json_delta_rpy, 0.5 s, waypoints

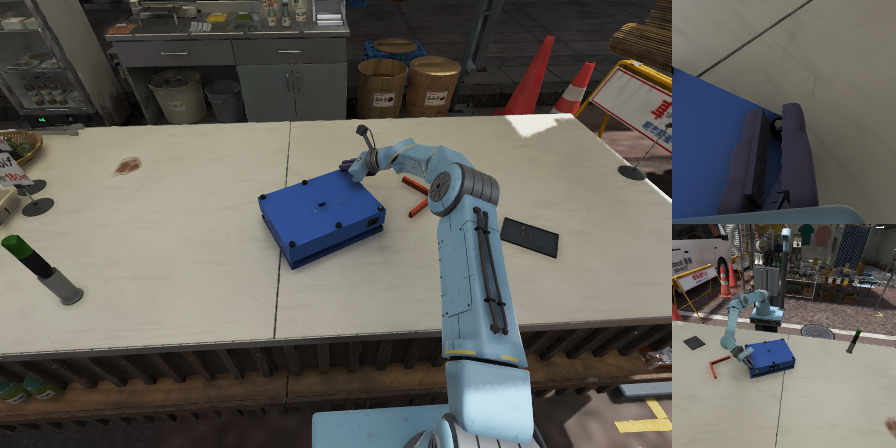R 839 104 109, 45 79 -42, 87 -49 1, 11. Base. Camera 20 180 693, 69 -4 -72, -6 -100 0

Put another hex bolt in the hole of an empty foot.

{"arm": {"position": {"x": -2.4, "y": -7.9, "z": 8.0}, "rotation": {"roll": 0.1, "pitch": 0.3, "yaw": 0.2}, "grip": 0.40}, "base": {"forward": 0.0, "left": 0.1, "turn_left": 0.0}}
